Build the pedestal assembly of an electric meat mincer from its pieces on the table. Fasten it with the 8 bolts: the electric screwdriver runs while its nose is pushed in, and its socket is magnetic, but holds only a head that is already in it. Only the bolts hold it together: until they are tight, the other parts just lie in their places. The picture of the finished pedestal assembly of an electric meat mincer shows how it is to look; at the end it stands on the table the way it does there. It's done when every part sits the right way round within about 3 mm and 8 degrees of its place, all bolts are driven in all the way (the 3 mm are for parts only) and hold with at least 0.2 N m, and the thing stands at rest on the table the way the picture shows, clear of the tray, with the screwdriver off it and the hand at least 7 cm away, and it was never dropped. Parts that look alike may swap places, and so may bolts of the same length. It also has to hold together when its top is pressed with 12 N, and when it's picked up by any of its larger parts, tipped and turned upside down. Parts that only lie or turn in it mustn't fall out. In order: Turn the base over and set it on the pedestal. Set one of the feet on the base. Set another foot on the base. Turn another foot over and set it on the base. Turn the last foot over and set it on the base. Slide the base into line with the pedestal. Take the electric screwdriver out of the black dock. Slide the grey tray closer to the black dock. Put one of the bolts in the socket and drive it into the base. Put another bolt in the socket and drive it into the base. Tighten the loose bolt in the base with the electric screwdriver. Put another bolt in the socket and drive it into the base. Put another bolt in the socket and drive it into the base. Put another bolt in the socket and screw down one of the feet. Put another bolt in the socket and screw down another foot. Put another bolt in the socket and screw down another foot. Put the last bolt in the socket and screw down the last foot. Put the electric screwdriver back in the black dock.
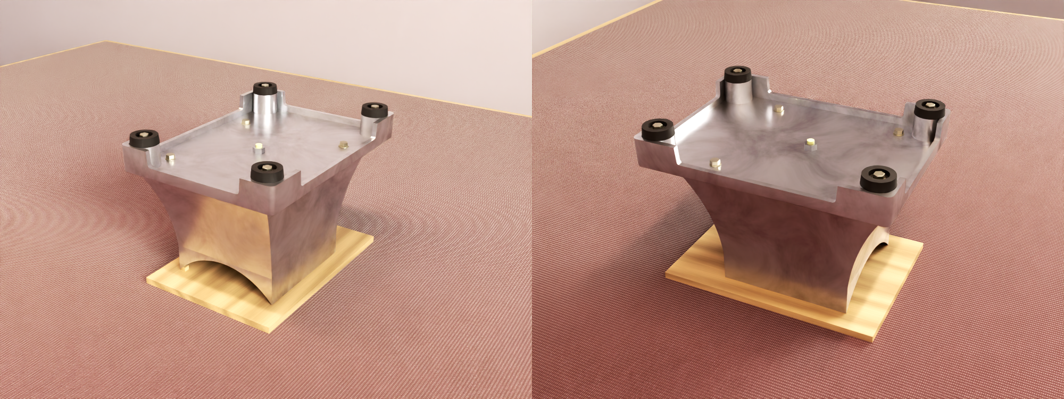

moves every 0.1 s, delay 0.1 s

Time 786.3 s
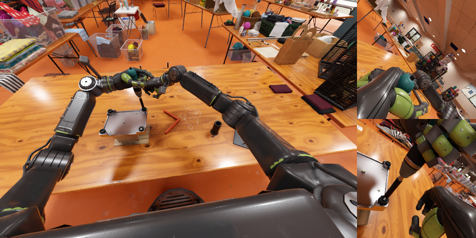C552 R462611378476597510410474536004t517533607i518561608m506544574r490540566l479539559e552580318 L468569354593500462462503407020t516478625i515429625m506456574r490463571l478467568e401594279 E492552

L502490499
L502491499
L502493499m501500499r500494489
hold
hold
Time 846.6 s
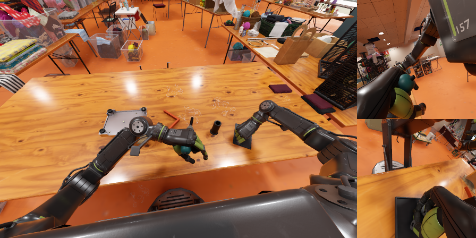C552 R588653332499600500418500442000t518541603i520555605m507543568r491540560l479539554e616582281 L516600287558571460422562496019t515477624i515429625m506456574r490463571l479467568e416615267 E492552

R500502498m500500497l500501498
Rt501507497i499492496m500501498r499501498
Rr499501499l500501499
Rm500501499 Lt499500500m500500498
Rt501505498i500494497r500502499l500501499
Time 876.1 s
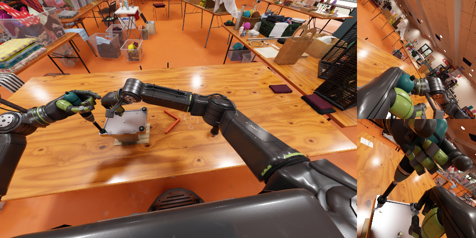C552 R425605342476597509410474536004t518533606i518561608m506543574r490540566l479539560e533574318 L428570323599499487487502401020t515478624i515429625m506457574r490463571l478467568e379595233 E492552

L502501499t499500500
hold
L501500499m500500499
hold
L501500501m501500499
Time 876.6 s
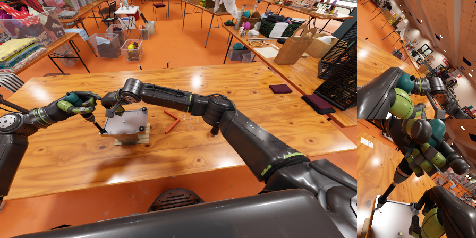C552 R425605342476597509410474536004t518533606i518561608m506543574r490540566l479539560e533574318 L428571323599499487487502401020t515478624i515429625m506457574r490463571l478467568e379595233 E492552

hold
L503500500
L503500498t500499500m500500498r500495489
L502499497
L501499496
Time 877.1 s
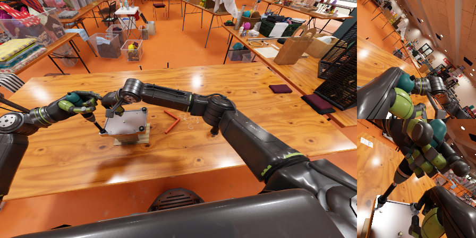C552 R424605342476597509410474536004t518533606i518561608m506543574r490540566l479539560e533574318 L428571324599500487487502401020t515478624i515429625m507457574r491463571l478467568e379595233 E492552

L500499496
L499499497
L498499498
L498499500t501500500
L499500502m499499498
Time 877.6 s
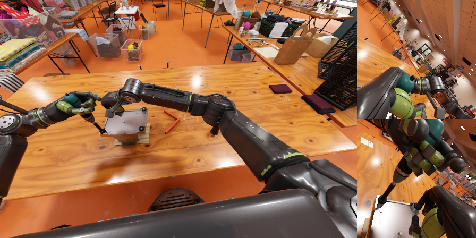C552 R424605342476597509410474536004t518533606i518561608m506543574r490540566l479539560e533574318 L427571323599500487487503401020t515478624i515429625m507457574r491463571l479467568e379595232 E492552

L501500503499499501500
L502500503l501494484
L503500501
L504500499
L504499498
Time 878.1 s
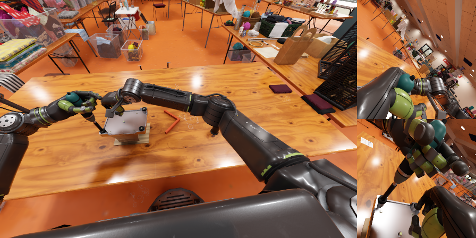C552 R424605342476597510410474536004t518533606i518561608m506543574r490540566l479539560e533574318 L428571324599500488488502401020t516478624i515429625m506456574r491463571l479467568e379595234 E492552

L503499497t499500500m500500499r499495489
L501499497
L500499497l500494485
L499500498t500499500m501500498
hold
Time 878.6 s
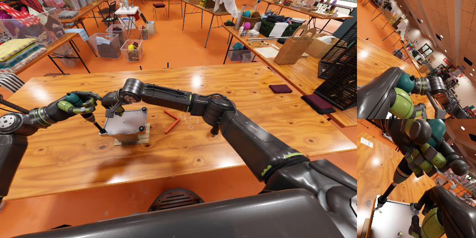C552 R424605342476597509410474536004t518533606i518561608m506543574r490540566l479539560e533574318 L428571323599500487487503401020t515478624i515429625m506456575r490463571l478467568e379595233 E492552

L500501500
hold
L501502500
hold
L500502499m499500499
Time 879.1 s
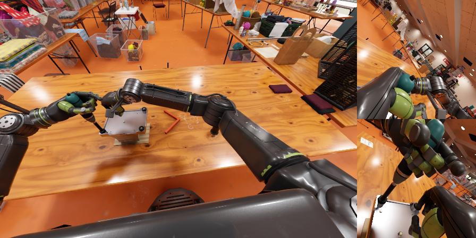C552 R424605342476597510410474536004t518533606i518561608m506543574r490540566l479539560e533574318 L428571323599500487487503401020t515477624i515429625m507456574r490463571l479467568e379595233 E492552

hold
hold
L501502500
hold
L500502499l501494484
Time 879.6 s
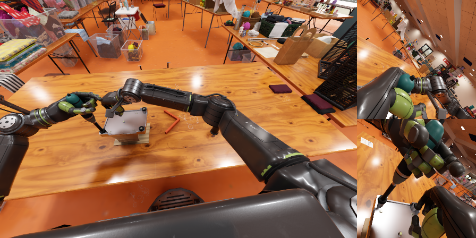C552 R424605342476597510410474536004t518533606i518561608m506543574r490540566l479539560e533574318 L428572324599500487487503401020t515477624i515429625m506456575r490463571l479467568e379596233 E492552

L500502499m500500498
L500503499e499498499
L500503500
hold
Ll500494484
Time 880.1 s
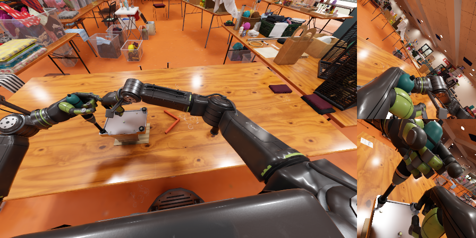C552 R424605342476597510410474536004t518533606i518561608m506543574r490540566l479539560e533574318 L428572323599500487487503401020t515477624i515429625m506456574r490463571l479467568e379595233 E492552

hold
L500503499
Lt500500499m501500498
hold
L500503500
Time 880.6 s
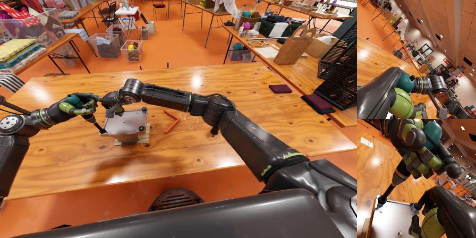C552 R424605342476597509410474536004t518533606i518561608m506543574r490540566l479539560e532574318 L427573323599500487487503401020t515477624i515429625m506456574r490463571l479467568e379595233 E492552

hold
L501503500t500500501
Lm499499499
L501503499
L500503499
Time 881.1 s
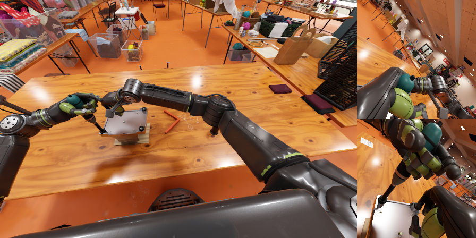C552 R424605343476597510410474536004t518533606i518561608m506543574r490540566l479539560e532574318 L428573324599501488487502401020t515478624i515429625m506456574r491463571l479467568e379595233 E492552

L500504500t501500500
hold
Lm500500498
L500504500
Lt500499500
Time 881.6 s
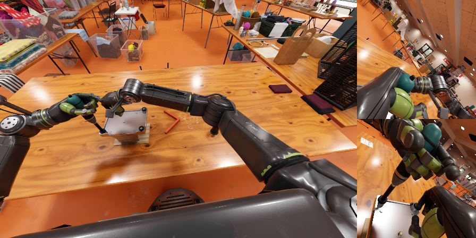C552 R424605343476597510410474536004t518533606i518561608m506543574r490540566l479539560e532574318 L428573324599501488487503401021t516478624i515429625m506456574r491463571l479467568e379595233 E492552

hold
L500505499
hold
L500505500t499499500
hold
